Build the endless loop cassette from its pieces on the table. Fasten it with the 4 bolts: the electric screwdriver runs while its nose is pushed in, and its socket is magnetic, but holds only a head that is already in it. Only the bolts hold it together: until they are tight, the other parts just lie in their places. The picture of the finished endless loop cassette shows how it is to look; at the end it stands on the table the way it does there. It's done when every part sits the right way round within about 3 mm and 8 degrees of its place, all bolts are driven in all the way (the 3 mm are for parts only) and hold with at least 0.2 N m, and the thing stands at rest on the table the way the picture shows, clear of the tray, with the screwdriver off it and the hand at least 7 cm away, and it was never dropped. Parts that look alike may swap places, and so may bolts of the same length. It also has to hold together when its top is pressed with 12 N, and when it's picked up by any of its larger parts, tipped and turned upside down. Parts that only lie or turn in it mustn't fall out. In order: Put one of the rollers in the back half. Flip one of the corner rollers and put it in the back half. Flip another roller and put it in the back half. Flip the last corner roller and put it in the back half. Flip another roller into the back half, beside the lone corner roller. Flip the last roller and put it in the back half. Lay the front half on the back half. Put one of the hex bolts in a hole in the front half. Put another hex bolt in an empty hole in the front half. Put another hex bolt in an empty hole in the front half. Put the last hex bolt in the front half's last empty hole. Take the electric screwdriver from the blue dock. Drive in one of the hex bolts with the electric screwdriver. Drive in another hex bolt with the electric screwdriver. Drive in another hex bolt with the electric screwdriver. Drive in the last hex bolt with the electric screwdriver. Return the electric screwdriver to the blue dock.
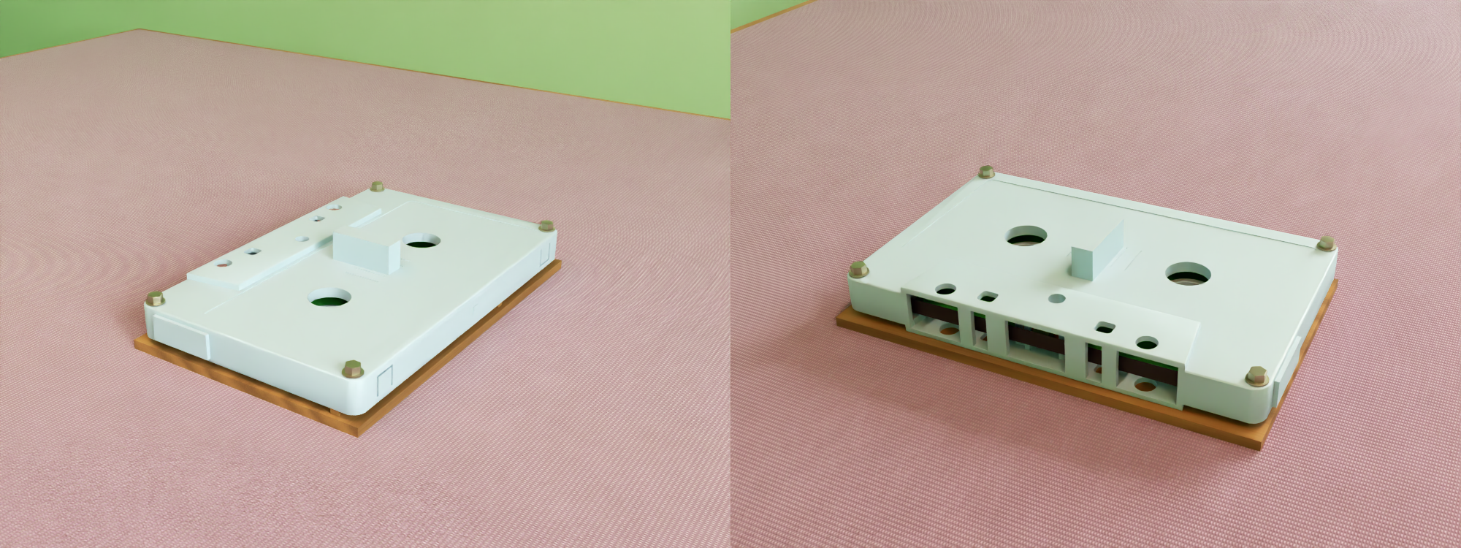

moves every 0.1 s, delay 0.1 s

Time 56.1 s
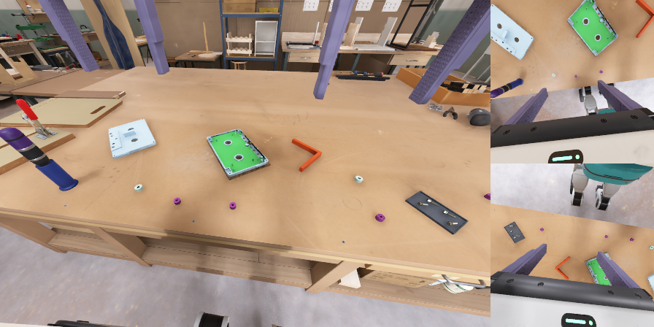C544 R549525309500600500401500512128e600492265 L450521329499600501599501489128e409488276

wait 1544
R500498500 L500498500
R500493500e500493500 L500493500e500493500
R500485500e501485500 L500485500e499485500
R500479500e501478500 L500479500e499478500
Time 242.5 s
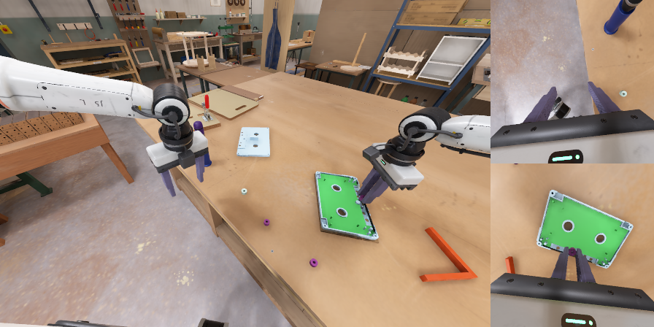C544 R600612329505600503501497600018e626525260 L461601328482598508573507568073e408511292

R505509548500510502500 L545511516506491505500
R505511542499509503500 L542513515506492503500
R504512531499507503500 L541515515506493501484
R502513517500504502500 L542517517505493500500
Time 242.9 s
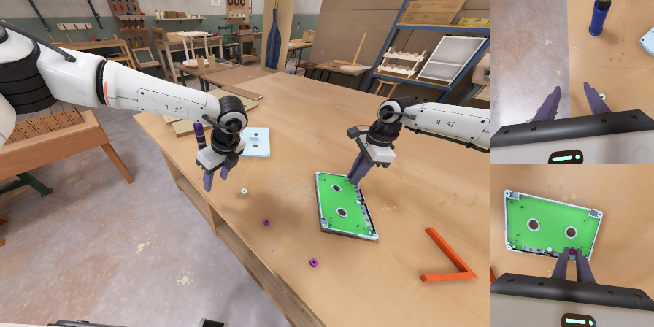C544 R602615350502600500517500599018e610532276 L481606335473595513563507578058e433514302

R502510507 L541520516505493500490
R501505503 L535524515505494500500e542520501
R500501501500501500500 L523524511504496500500
L510520506503498499500
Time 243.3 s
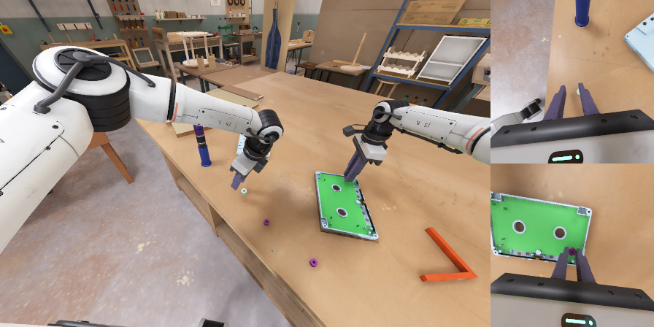C544 R602619354500600500520500598018e605536281 L500616343470594517553502585032e457524304

R500499499 L502513502502499499500
L500506501
hold
hold
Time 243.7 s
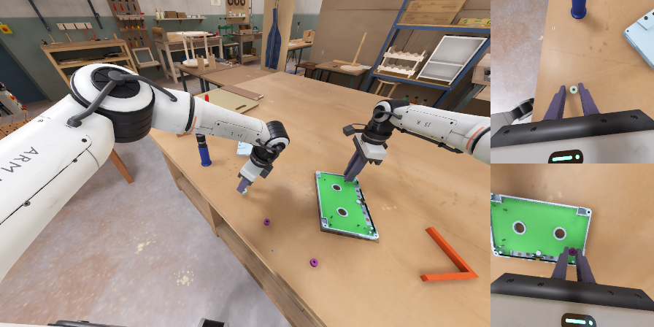C544 R602618354500600500521500598018e605536280 L501621344470594518552500586032e458526304

hold
hold
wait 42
R500502501
R501504502
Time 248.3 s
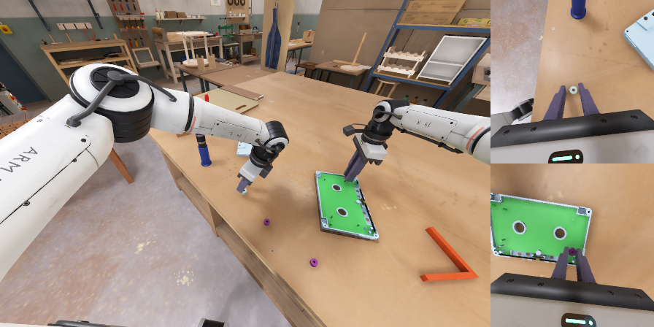C544 R602618354500600500521500598018e605536281 L501621344470594518552500585032e458526304

R501505502
R501505501
R499505500
R499505500
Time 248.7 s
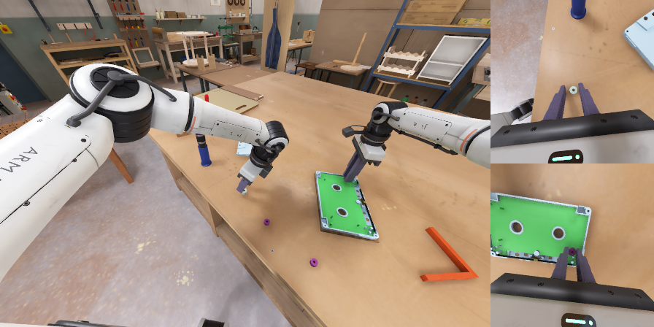C544 R602621355500600500521500598018e604538281 L501621344470594518552500585032e458526304

R499505500
R500505501
R500503501
R499501501
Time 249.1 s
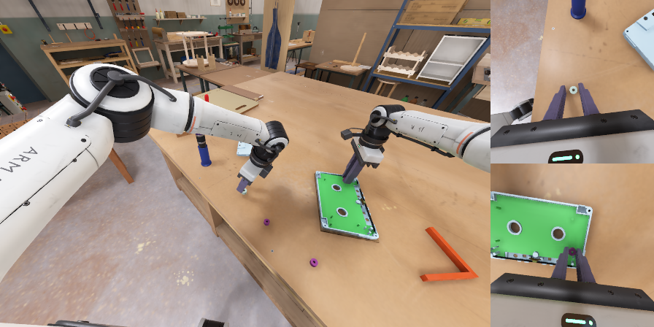C544 R602623355500600500521500598018e603539281 L501621344470594518552500585032e458526304

R498501501
R498501500
R498500499 L500500500
R500500499
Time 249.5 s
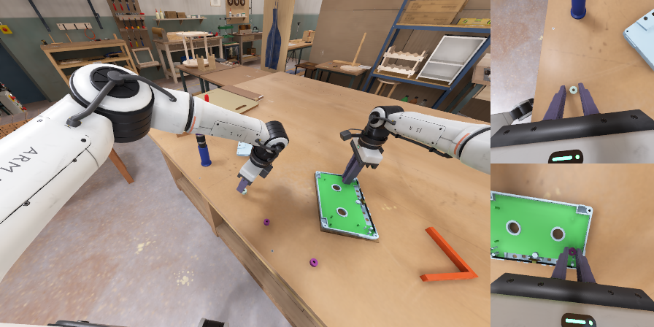C544 R602623355500600500521500598018e603539281 L501621344470594518552500585032e458526304

R501500499
R501500500
R500501500500500500515
R500501500500500500505
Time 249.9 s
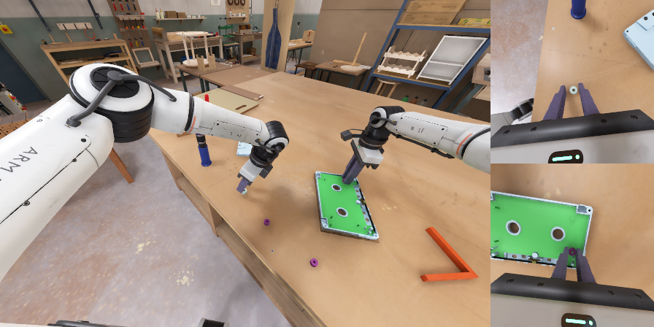C544 R602623355500600500521500598018e604539281 L501621344470594518552500585032e458526304

hold
hold
hold
hold
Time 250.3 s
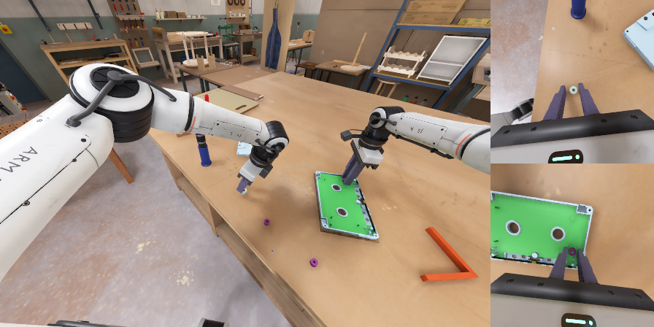C544 R602623355500600500521500598023e604539281 L501621344470594518552500585032e458526304

R500499500
R500497500
R500495500
R500494501
R500495501
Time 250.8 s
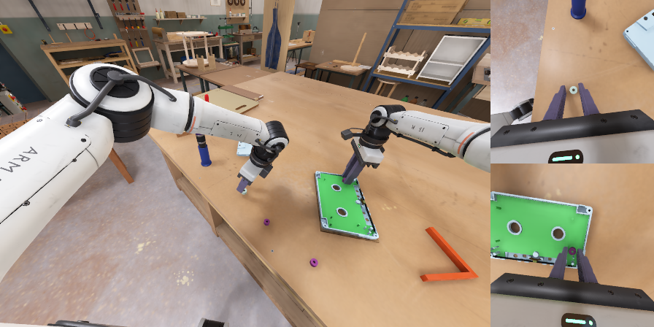C544 R602622355500600500521500598023e604539281 L501621344470594518552500585032e458526304

hold
hold
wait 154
L500501500
L500507501
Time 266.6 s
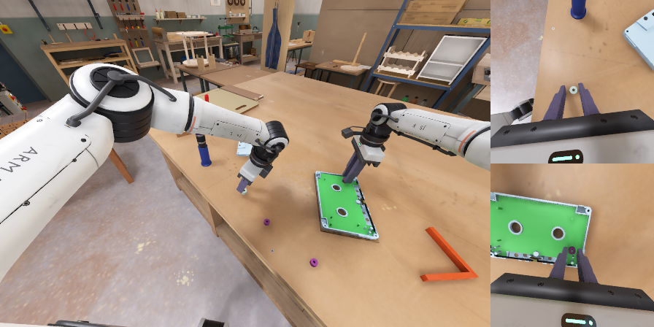C544 R602621355500600500521500598023e604538281 L501621344470594518552500585032e458526304

L500513502
L501515501
L501513500
L500508500
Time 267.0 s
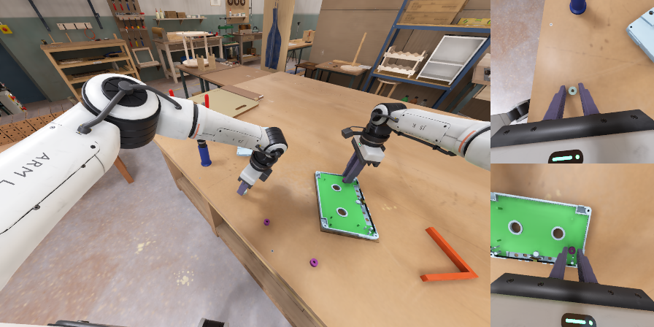C544 R602621355500600500521500598023e604538281 L501626344470594518552500585032e459529304

hold
hold
L500500500500500500483
hold
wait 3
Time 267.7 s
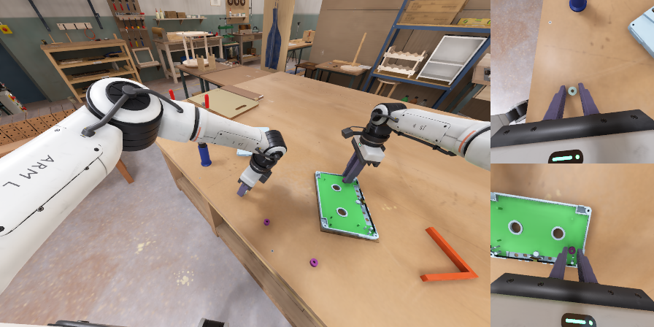C544 R602621355500600500521500598023e604538281 L501627344470594518552500585032e459530305

hold
L500499500
L500495499
L500491499
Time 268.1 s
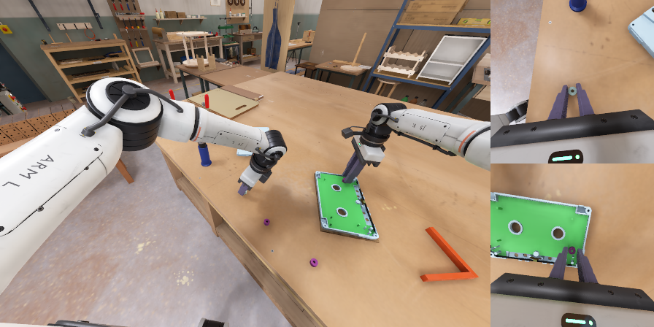C544 R602621355500600500521500598023e604538281 L501626344470594518552500585021e459530304

L500490500
L501491500
hold
L500498500
